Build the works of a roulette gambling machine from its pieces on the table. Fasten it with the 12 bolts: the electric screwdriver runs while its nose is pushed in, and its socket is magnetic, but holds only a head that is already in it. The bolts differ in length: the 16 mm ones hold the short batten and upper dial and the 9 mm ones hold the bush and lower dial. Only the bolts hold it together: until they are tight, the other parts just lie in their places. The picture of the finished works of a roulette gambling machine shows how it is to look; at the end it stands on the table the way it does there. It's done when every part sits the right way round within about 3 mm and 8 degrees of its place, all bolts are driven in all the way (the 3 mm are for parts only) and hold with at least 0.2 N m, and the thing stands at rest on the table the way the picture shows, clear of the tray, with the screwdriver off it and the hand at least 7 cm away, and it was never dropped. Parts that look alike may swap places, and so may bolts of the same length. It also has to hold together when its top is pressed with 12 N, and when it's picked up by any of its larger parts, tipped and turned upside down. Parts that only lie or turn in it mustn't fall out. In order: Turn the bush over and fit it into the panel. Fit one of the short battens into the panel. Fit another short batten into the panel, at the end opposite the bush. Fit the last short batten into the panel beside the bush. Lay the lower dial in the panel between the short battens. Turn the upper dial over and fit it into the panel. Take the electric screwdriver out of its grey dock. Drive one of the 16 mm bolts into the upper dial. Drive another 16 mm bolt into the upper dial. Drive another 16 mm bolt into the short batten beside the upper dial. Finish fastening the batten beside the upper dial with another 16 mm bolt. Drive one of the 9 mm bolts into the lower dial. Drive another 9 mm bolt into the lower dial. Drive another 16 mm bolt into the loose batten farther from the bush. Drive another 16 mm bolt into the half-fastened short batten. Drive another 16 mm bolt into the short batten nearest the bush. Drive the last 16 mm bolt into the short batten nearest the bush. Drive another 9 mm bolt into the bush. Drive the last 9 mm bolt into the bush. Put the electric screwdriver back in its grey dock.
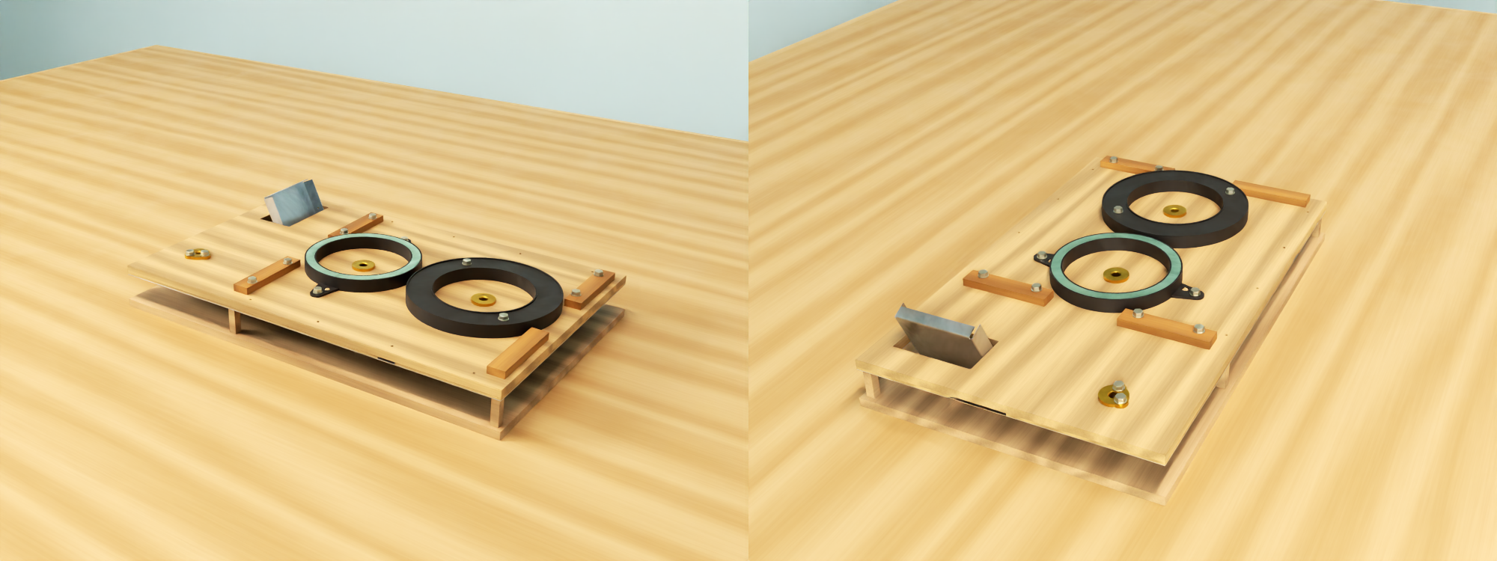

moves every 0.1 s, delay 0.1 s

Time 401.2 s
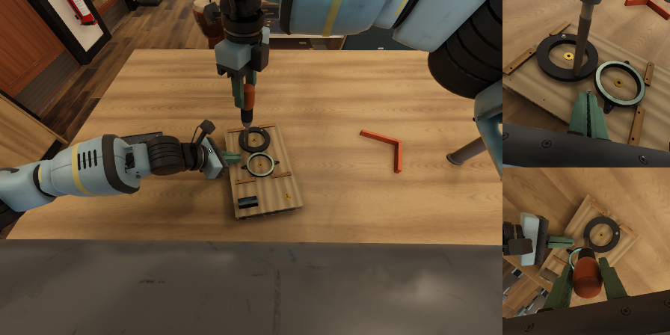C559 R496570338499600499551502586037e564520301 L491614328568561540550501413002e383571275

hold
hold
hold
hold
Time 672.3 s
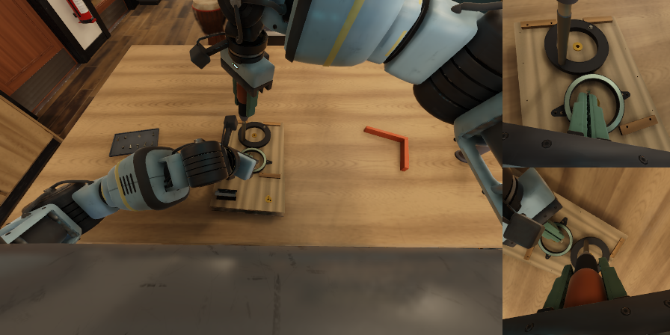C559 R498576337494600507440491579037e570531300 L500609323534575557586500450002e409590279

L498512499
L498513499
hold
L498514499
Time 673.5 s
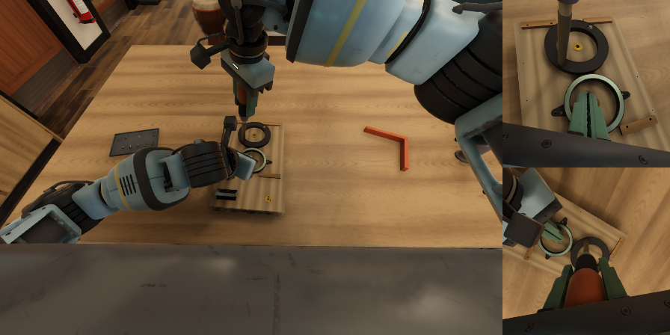C559 R498576337494600507440491579036e570531301 L500609323534575557586500450002e408591278

hold
R501501501499500500500
R501501500
R502501499500500500500
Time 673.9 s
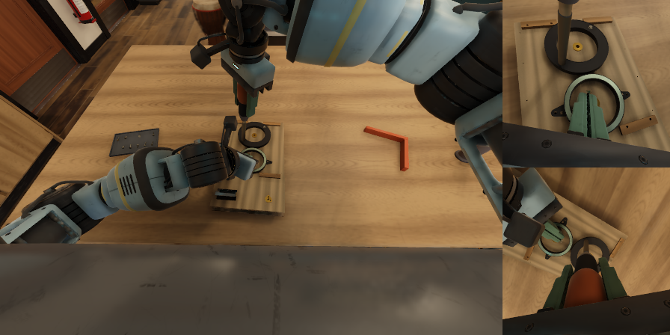C559 R498576337493600507440490579037e571531301 L500609323534575557586500450002e408591278

R502502499501500501500
R503501499501500501500
R502502499501500500500
R502502499502500501500
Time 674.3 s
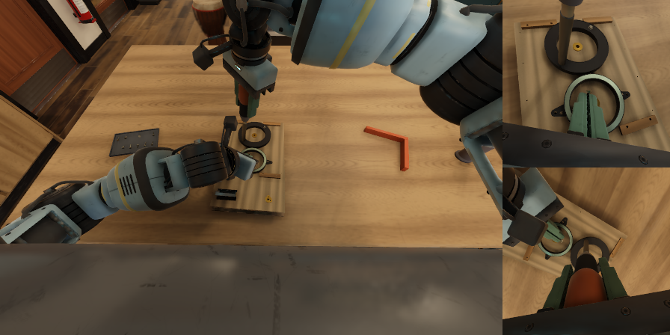C559 R498576336492599509440488579037e573531300 L500609323534575557586499450002e409591278

R502502499
R501503499
R501502499
R501503499
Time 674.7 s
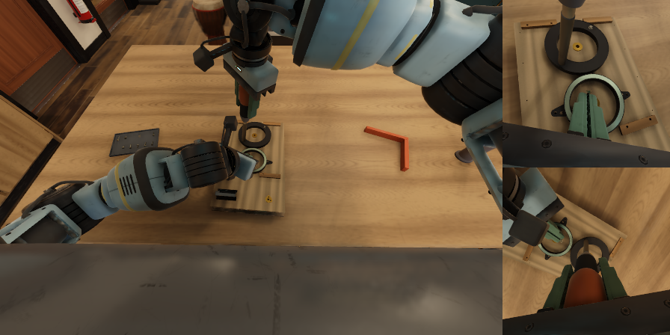C559 R499576336492599510440487579037e573531300 L500609323534575557586499449002e409591278

R502502499501500501500
hold
R501502500
R501502500
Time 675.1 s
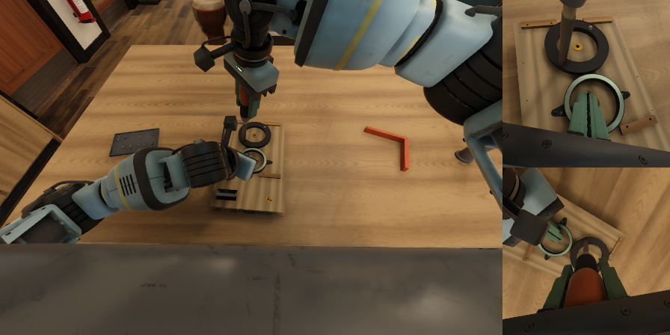C559 R499576336492599510440487579037e574531300 L500609323534575557586499449002e409591278

hold
hold
hold
hold
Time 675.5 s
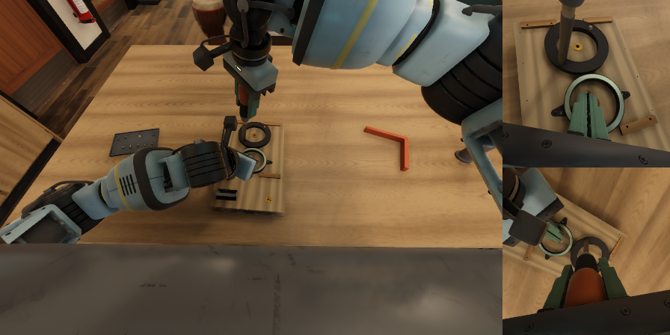C559 R498576336492599510440487579037e574531300 L500609323534575557586499449002e409591278

hold
hold
hold
hold
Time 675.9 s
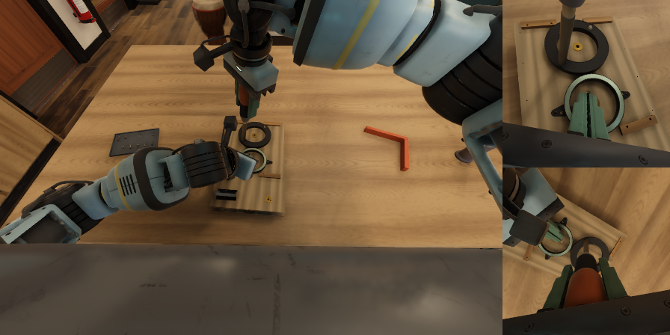C559 R499576336492599510440487579037e574531300 L500609323534575557586499449002e409591278

hold
R501503500
R502502499
hold
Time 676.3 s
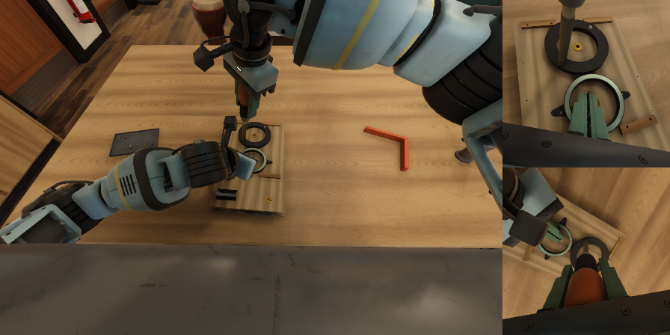C559 R498576336492599510440487579037e573531300 L500609323534575557586499449002e409591278

hold
R502502499502500501500
R502502498
R503502497503500502500
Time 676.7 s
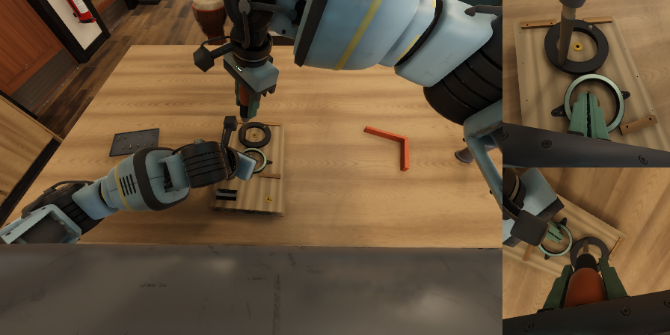C559 R499576336492599510440487579037e574531300 L500609323534575557586499449002e409591278

R503503497
R504502496503500502500
hold
R504503496503500502500
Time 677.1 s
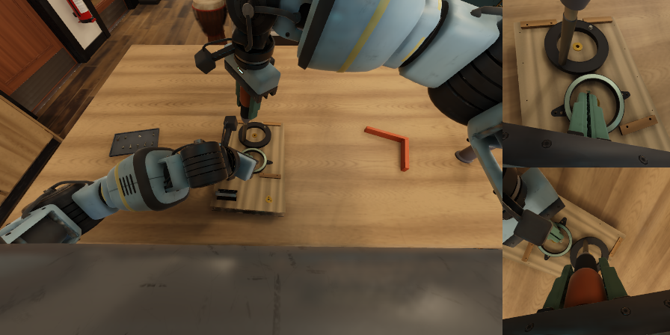C559 R499576335490599513441484579037e576531300 L500609323534575557586499449002e409590278

R504503495503500502500
R503502496
hold
hold
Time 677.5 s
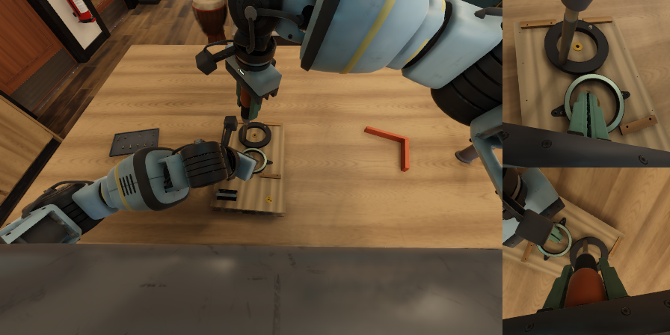C559 R499576335490599513441484579037e576531300 L500609323534575557586499449002e409590278

hold
hold
hold
hold
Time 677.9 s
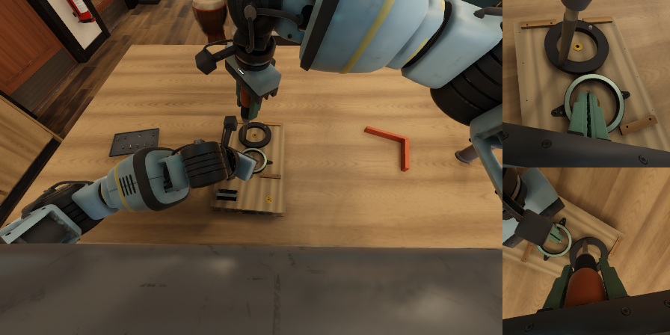C559 R499576335490599513441483579037e577532300 L500609323534575557586499449002e409590278

hold
hold
hold
R503503496
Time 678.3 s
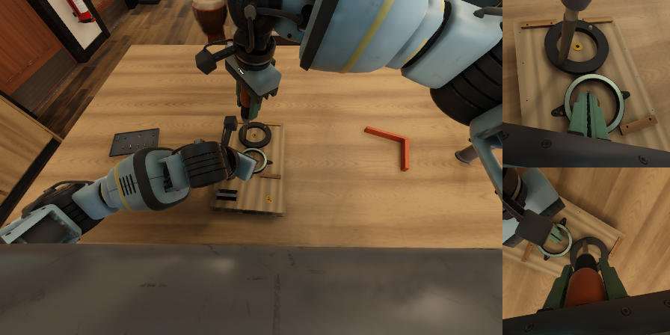C559 R499576335490599513441484579037e577531300 L500609323534575557586499449002e409590278

hold
hold
hold
hold
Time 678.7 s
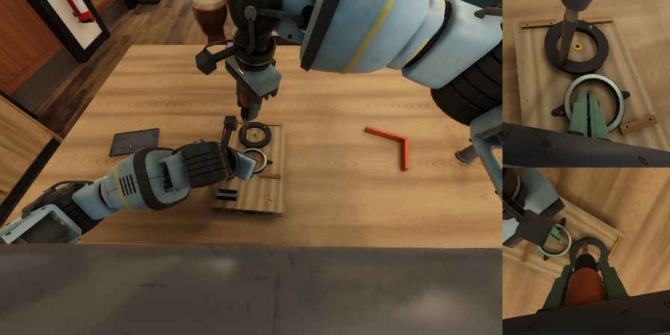C559 R499576335490599513441484579037e576531300 L500609323534575557586499449002e409590278

R504502496
R504502495503499502500
R504503495
R505504494504500503500
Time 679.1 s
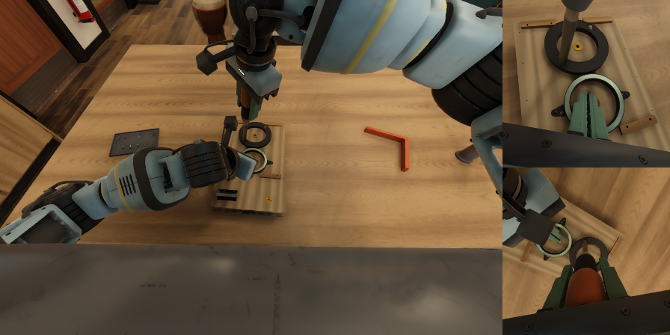C559 R499576335489598514440482578037e577532299 L500609323535575557586499449002e409590278

R506503493505500503500
R506503492505500503500
hold
R504503492
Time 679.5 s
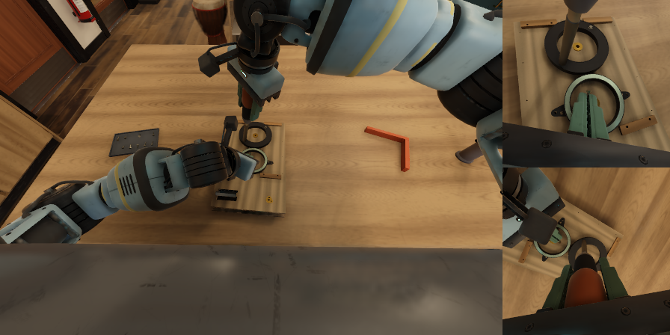C559 R500576334488598516441480578038e579532299 L500609322535574557586499449002e409590278

R504504492504499502500
hold
hold
hold
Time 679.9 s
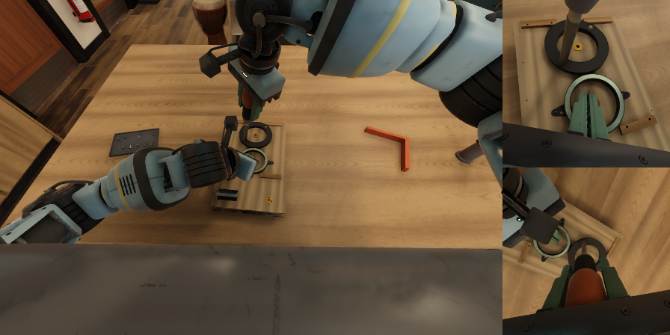C559 R500576334487598517441479578038e580532299 L500609322535574557586499449002e409590278

L496516499
R504504493503500502500
R504503492
hold
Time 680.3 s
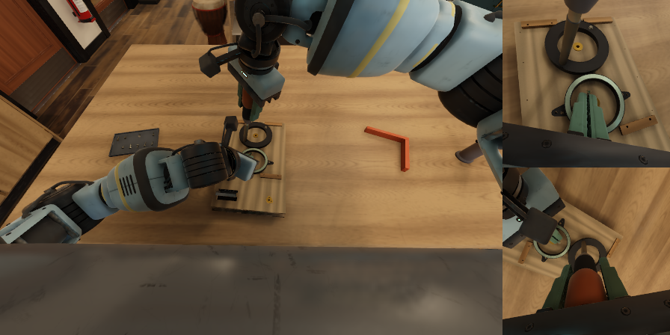C559 R500576334487598517441479578038e579532299 L500609322535574557586499449002e409591278

hold
hold
hold
hold
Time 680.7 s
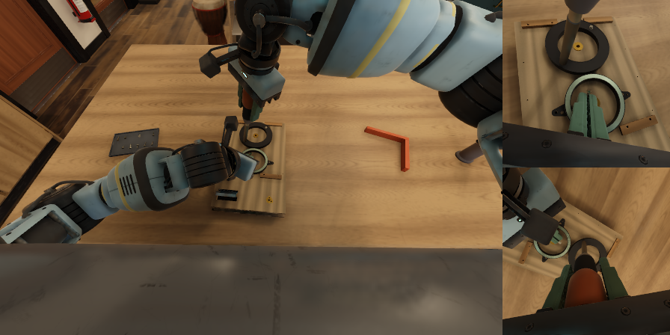C559 R500576334487598516441479578038e580532299 L500609322535574557586499449002e409590278

L496516500
hold
hold
hold
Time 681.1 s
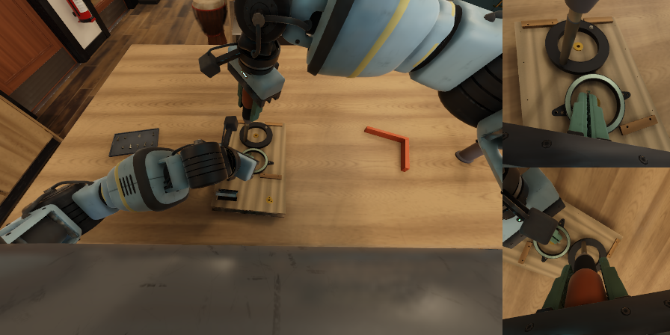C559 R500576334487598517441479578038e580532299 L500609322535574557586499449002e409590278

R504503493
hold
R504504493
R504503493
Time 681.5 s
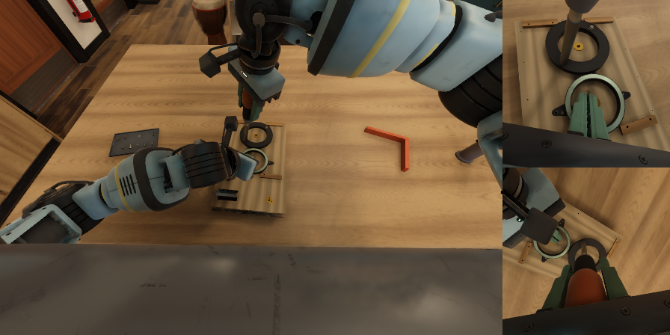C559 R500576334487598517441479578038e580532299 L501609322535574557586499449002e409591278

hold
hold
R504504493
R504503493
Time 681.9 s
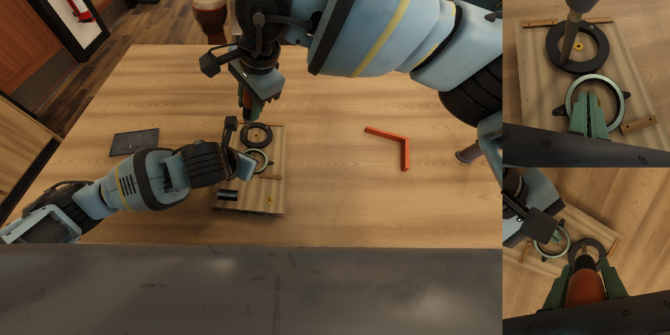C559 R500576334488598517441479578038e579532299 L500609322535574557586499449002e409591278

hold
hold
hold
hold
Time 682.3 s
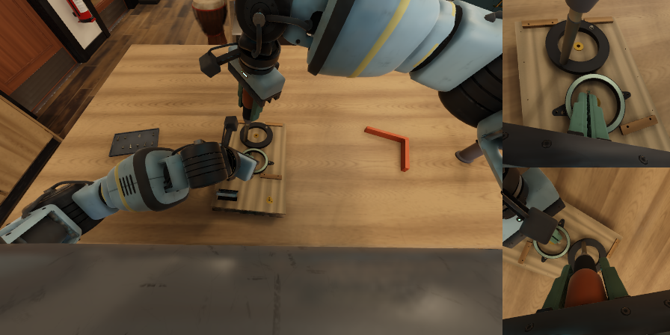C559 R500576334487598516441479578038e580532299 L500609322535574557586499449002e409591278

hold
hold
R504504493
R504503493
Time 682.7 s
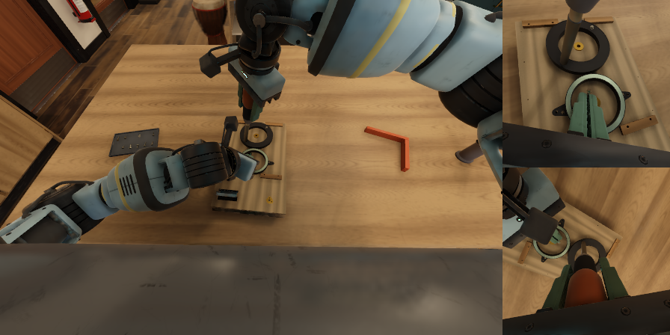C559 R500576334487598517441479578038e580532299 L500609322535575557586499449002e409590278

hold
R503504493
R504503493
R504503493
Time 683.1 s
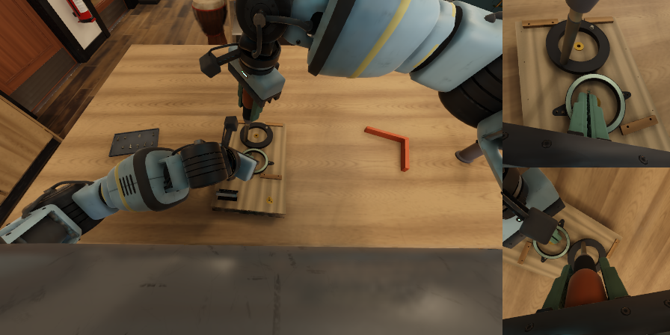C559 R500576334487598517441479578038e580532299 L500609322535575557586499449002e409590278

hold
hold
hold
hold
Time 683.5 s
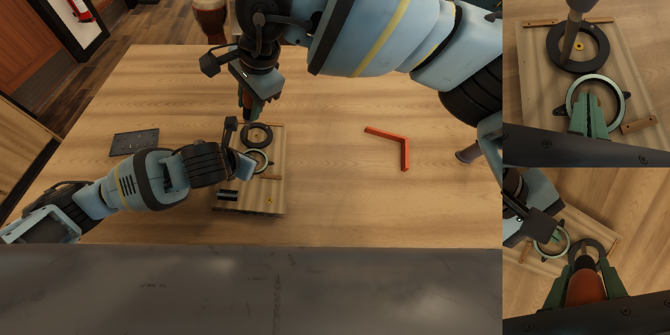C559 R500576334487598517441479578038e580532299 L500609322535574557586499449002e409591278

hold
hold
hold
hold
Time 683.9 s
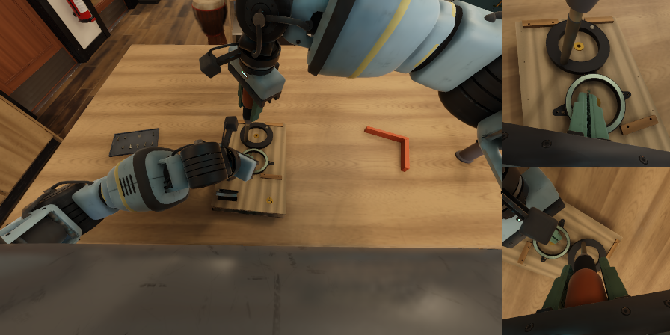C559 R500576334487598517441479578038e580532299 L500609322535574557586499449002e409591278

hold
hold
hold
hold
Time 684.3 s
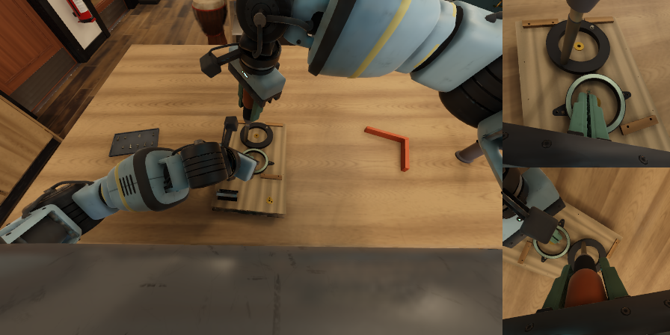C559 R500576334487598517441479578038e580532299 L500609322535575557586499449002e409591278

R503503494
R503503495503500501500
R502503496502500500500
R502503497501499500500
